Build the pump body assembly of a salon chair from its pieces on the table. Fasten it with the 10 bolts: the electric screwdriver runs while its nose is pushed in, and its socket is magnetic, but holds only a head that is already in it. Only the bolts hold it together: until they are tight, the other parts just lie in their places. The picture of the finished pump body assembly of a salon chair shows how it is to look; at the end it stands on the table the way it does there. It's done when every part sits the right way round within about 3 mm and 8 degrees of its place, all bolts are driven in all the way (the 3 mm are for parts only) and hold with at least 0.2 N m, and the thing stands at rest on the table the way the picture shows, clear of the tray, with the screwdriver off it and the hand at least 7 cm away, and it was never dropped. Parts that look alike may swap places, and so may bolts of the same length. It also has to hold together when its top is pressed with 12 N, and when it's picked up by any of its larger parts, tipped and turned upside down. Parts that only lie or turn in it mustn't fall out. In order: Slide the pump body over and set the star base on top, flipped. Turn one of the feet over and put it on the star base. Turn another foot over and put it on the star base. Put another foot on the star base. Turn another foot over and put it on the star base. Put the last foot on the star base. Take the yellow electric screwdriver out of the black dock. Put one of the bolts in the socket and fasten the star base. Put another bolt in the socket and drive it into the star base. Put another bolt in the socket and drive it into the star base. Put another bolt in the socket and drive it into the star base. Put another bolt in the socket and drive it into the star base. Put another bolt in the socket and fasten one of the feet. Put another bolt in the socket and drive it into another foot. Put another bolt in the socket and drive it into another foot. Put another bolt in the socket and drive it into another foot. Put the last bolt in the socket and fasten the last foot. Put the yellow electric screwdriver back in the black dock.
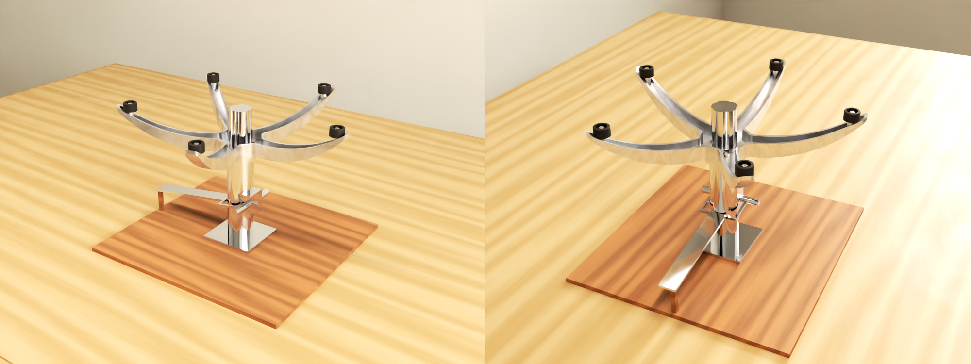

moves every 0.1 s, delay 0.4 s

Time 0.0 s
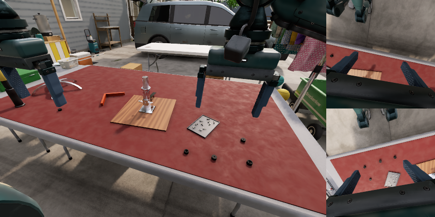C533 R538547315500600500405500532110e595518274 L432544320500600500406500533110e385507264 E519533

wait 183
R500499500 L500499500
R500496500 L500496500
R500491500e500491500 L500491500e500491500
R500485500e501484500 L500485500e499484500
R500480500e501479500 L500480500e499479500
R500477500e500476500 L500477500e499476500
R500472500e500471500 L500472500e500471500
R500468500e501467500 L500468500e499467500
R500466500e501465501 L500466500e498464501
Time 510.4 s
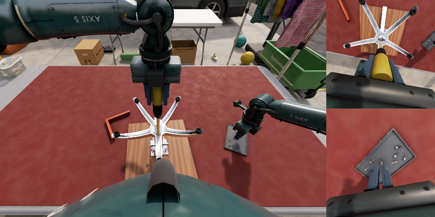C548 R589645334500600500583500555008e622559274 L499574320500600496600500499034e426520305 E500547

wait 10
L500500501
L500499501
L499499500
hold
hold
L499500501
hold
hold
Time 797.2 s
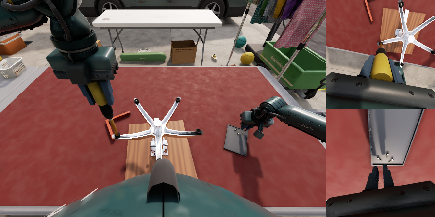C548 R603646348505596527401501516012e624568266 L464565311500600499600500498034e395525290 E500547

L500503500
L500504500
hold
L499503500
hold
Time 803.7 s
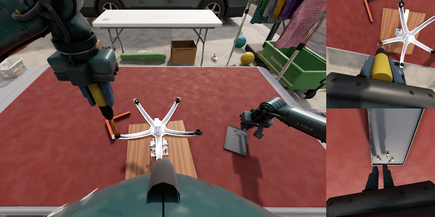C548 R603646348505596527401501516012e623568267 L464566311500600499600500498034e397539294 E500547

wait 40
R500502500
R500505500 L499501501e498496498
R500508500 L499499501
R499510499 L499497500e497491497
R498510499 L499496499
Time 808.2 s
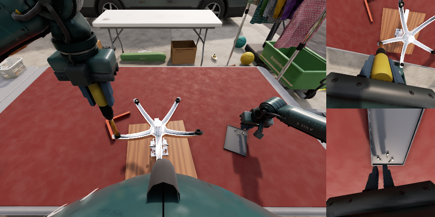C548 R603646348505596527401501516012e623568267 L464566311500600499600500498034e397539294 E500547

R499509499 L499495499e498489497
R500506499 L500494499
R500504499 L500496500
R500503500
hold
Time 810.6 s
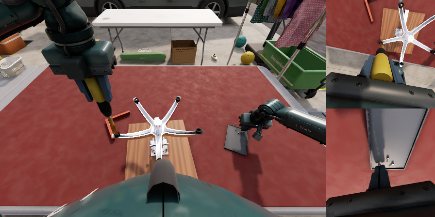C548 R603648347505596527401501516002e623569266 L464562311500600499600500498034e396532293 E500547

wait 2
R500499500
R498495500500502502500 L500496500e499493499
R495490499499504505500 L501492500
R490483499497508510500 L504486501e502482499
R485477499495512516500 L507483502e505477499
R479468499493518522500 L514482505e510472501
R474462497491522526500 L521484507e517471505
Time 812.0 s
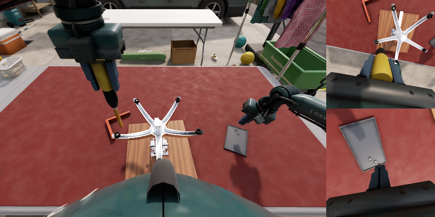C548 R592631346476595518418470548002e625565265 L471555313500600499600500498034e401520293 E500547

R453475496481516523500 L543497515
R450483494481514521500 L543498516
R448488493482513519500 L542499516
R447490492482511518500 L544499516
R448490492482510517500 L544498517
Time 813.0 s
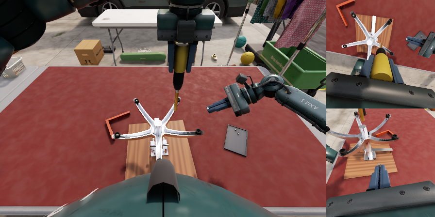C548 R544605340416554502493485599002e620571270 L516554330499600498600501498034e445515306 E500547

R482495494e499499503
R489496496500500501500
R493497497
hold
hold
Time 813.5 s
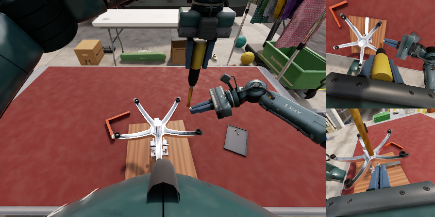C548 R528601336410543501500499600002e616576272 L525554333500600499600500498034e458515305 E500547

R500500500
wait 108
R500498498497500500500
R501496497493500500500
R501493497489500500500
R500493497487500500500
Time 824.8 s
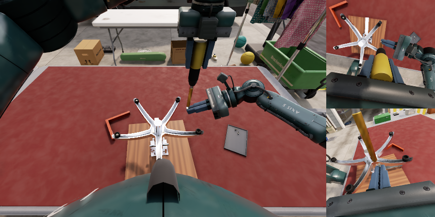C548 R525600335409542500500499600002e616575272 L525553333500600499600500498034e458515305 E500547

R500493497489500500500
R500494498493500500500
R500495499
R500497499
R500498499500500500500
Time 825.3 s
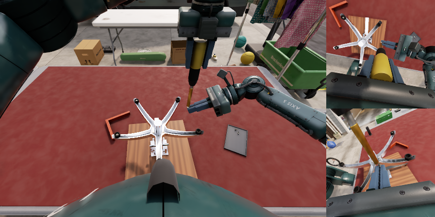C548 R525597334409542494500516599002e616574274 L525553333500600499600500498034e458515305 E500547

R500498500
hold
hold
hold
hold
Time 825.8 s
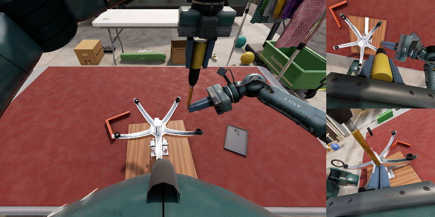C548 R525596333410542492500520598002e616573275 L525553333500600499600500498034e458515305 E500547

hold
R500499499
R500499498
R500500498
R500500498
R500499498503500500500
R500499499508500500500
R499499500511499501500 L500500501501501500500
R500500501513499501500 L500501501501504500500
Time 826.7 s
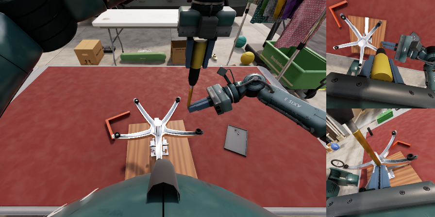C548 R525596333410542492501520598002e616573274 L525553333500600499600500498034e458515305 E500547

R500500501511500500500 L500501501501511500500
R500499501507500500500 L500501500502518500500
L499501500502523500500
R500498501 L499501501501527500500
L499500501501528500500
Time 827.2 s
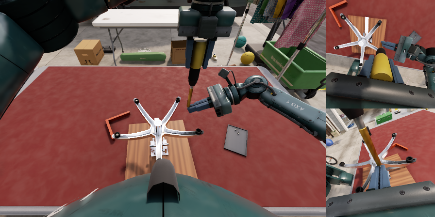C548 R525596333410542498500506600002e617573272 L525553333500600498600500496034e458515305 E500547

L499499500501528500500
L499499500501529500500
L499499500500529500500
L499500500500529500500
L500500500500529500500
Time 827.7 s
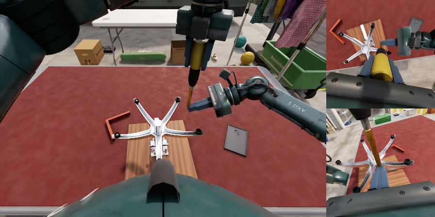C548 R525595334410543500500500600000e618573272 L525554333499600499589500455034e458516305 E500547

L501499500500527499500
L500499500500525499500
R500500500 L500499500500493500500
L500499500500482500500
hold
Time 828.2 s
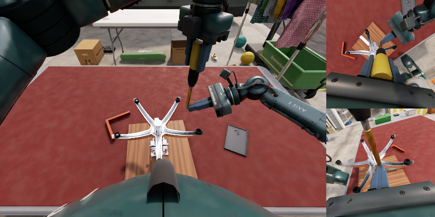C548 R525595334410543500500500600000e618573272 L524554334498600499555500416034e458517306 E500547

hold
hold
hold
hold
hold
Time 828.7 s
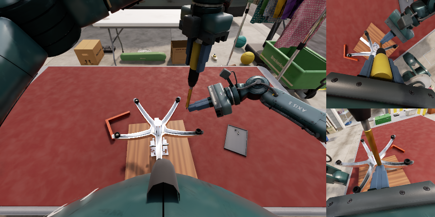C548 R525595334410543500500500600000e618573272 L524554334498600499552500415034e458517306 E500547

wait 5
R500500500500500500514
R500500500500500500510
hold
hold
hold
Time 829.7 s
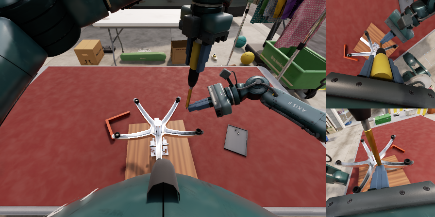C548 R525595334410543500500500600000e618573272 L524554334498600499552500415034e458517306 E500547

R500501500
R499502500
R499503500
R501503500500500500505
R505502499
R512502499501500499500
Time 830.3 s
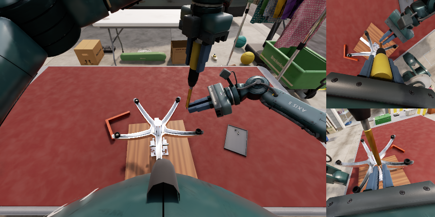C548 R525595334410543500500500600010e618573272 L524554334498600499552500415034e458517306 E500547

R521502501502500497497
R529504504504499494500 L500499499
R537506507506498490500 L498499495500497500500
R545508510509497486500 L495499490500494500500e490493499
R550509511512496481500 L492499484500489500500
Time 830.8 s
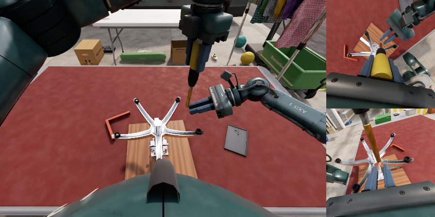C548 R528597333410543500500499600015e618573270 L524554334498600499552500415034e458517306 E500547

R553510511513495477500 L489500479500485500500e479490499
R553510512514494475500 L486500472500480500500
R551513514514493473500 L483499467500477500500
R548519514513493472500 L481499463500474500500
R543525513513492471500 L480499461500473500500
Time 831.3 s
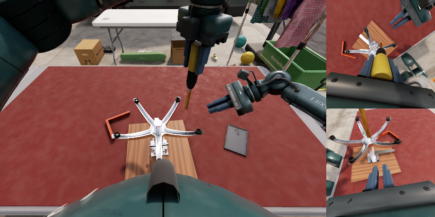C548 R548600337421561504494486599012e623567267 L522554330498600500559501420034e454515306 E500547

R538532511512490470500 L481499459500473500500
R534538510511489469500 L481499458500473499500
R531543509510489469500 L482500460500475500500
R528546508509490468500 L483501463499478500500
R526545507507490469500 L485501466499483500500
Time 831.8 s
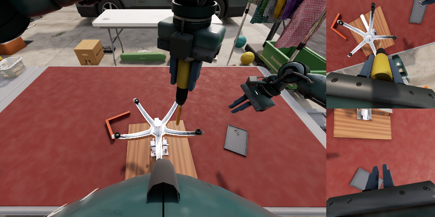C548 R574609344456589514471471591012e626561266 L513555313499600500587501451034e440511305 E500547

R524541506506490471500 L487502471500488500500
R519534505504492475500 L491503478500492500500
R511528504503494481500 L494504486
R506521503502496487500 L496503492
R503514502501498492500 L498501495
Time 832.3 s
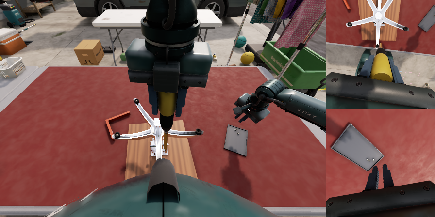C548 R591631349506596526440483578012e623564270 L504555292499600499600500491034e430506301 E500547

R501506501 L499500497
L500499499500500500500
hold
R500501499
hold
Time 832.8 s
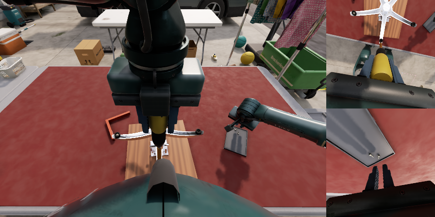C548 R598644351533589533430500571012e618570274 L500557285500600499600500498034e427505300 E500547

hold
hold
hold
hold
hold
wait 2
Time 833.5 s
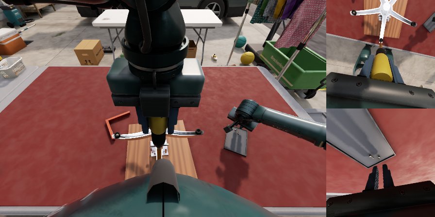C548 R597645351533589533430500571012e618571274 L500557285500600499600500498034e427505300 E500547

hold
hold
hold
hold
hold
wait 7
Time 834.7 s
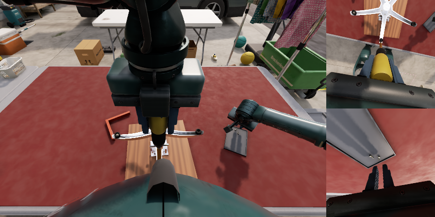C548 R597645351533589533430500571012e618571274 L500557285500600499600500498034e427505300 E500547

hold
L500500501
L499501502
L499502504
L499503506
L499503506
L499504505
L500504503
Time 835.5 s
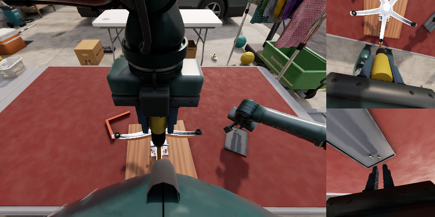C548 R597645351533589533430500571012e618571274 L500558285500600499600500498034e427505300 E500547

L500503501
L500502501
hold
hold
hold
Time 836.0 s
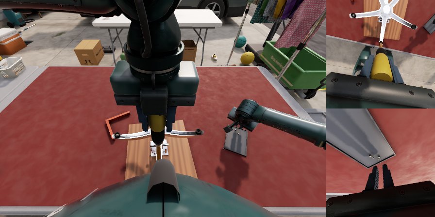C548 R597645351533589533430500571012e618571274 L500560288500600499600500498034e426507300 E500547

hold
hold
hold
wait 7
L501499499
hold
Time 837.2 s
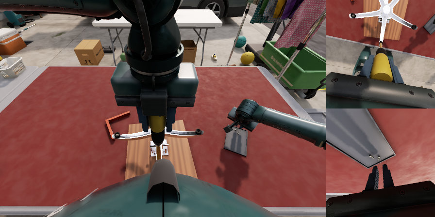C548 R597645351533589533430500571012e618571274 L500561288500600499600500498034e426507300 E500547

L501500498
L501502498
L500503499
L500503500
L500499500
hold
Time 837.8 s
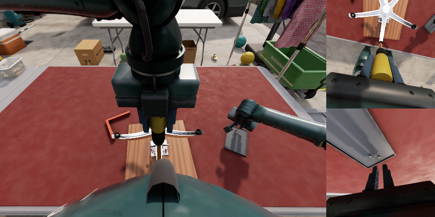C548 R597645351533589533430500571012e618571274 L500561288500600499600500498034e426507301 E500547

hold
hold
hold
hold
hold
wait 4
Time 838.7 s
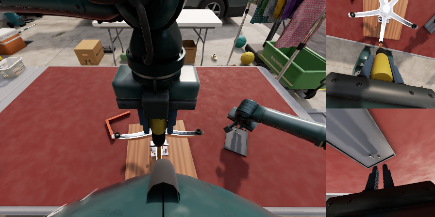C548 R597645351533589533430500571012e618571274 L500561287500600499600500498034e427507301 E500547

hold
hold
L500498501
L500497501
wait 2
L500500500
L499501500
hold
L500500500
hold
L501500499
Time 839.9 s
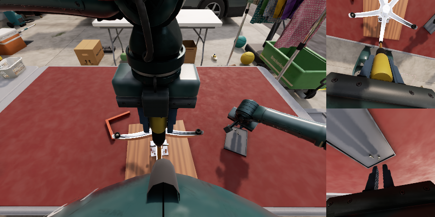C548 R597645351533589533430500571012e618571274 L500561288500600499600500498034e427507301 E500547

hold
hold
hold
L500500500
hold
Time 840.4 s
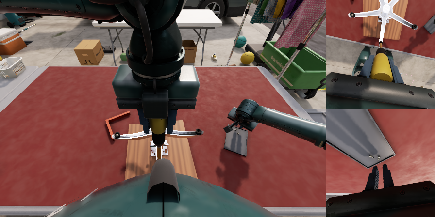C548 R597645351533589533430500571012e618571274 L500561288499600499600500498034e427507301 E500547

L500501500
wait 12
L500499500
L500497500
hold
L500498501
L500500501
L500502500
L500502500
L499500501
L500499500
